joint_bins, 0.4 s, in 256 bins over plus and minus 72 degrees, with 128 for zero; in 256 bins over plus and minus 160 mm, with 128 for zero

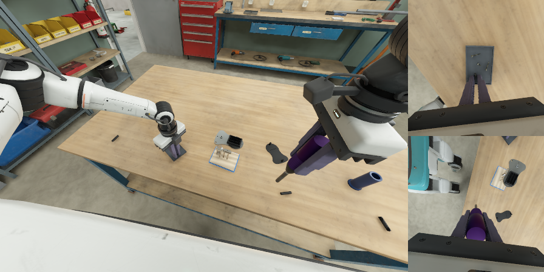R joints 106 52 -87 126 -73 97 -14, 340 -189 282, 0 0 -100, 100 0 0, 37. L joints 93 35 -126 95 -91 56 122, 457 203 17, 0 0 -100, 89 -46 0, 10. Torso joints 377. Base. Head 10 51. Camera 145 13 580, 61 11 -78, 17 -98 0

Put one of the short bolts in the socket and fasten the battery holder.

128 128 128 128 128 128 128 0 127 128 128 127 128 128 128 1 128 128 128 128 128 128
